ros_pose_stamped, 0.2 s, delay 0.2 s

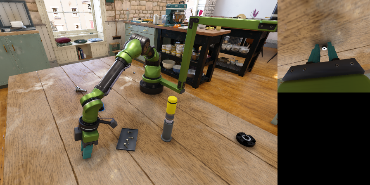R 553 232 16, 26 -3 -97, 14 99 0, 28. Camera 601 621 494, -53 -67 -52, -79 61 1
pose: {position: {x: 0.5527, y: 0.2319, z: 0.0157}, orientation: {x: 0.071, y: 0.989, z: -0.007, w: 0.131}}
gripper: {position: 0.0279}

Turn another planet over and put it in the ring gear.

pose: {position: {x: 0.5526, y: 0.2319, z: 0.0157}, orientation: {x: 0.071, y: 0.988, z: -0.006, w: 0.135}}
gripper: {position: 0.0219}
